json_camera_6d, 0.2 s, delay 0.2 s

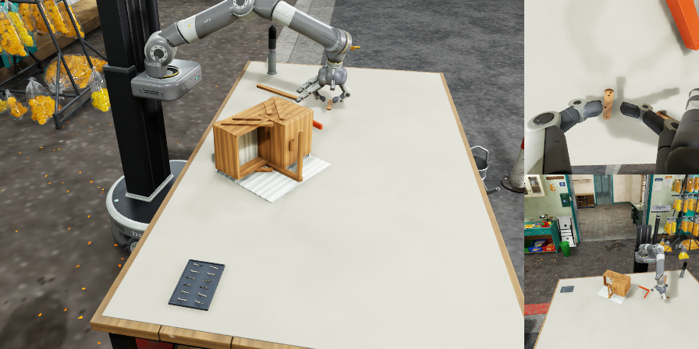R 275 -304 1941, -1 67 74, -99 -12 10, 27, tips 0 -26 157, 30 125 157, 0 24 160, -30 124 157. Base. Camera 855, 0 -84 -55
{"arm": {"position": [0.275, -0.304, 1.941], "rotation": [-0.156, 0.734, -0.662, -0.988, -0.124, 0.095], "gripper": 0.027, "thumb": [0.000, -0.026, 0.157], "index": [0.030, 0.125, 0.157], "middle": [0.000, 0.024, 0.160], "ring": [-0.030, 0.124, 0.157]}, "base": [0.000, 0.000, 0.000]}

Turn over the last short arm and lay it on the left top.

{"arm": {"position": [0.276, -0.302, 1.947], "rotation": [-0.180, 0.739, -0.649, -0.984, -0.134, 0.120], "gripper": 0.027, "thumb": [0.000, -0.026, 0.157], "index": [0.030, 0.124, 0.157], "middle": [0.000, 0.024, 0.160], "ring": [-0.030, 0.124, 0.157]}, "base": [0.000, 0.000, 0.001]}
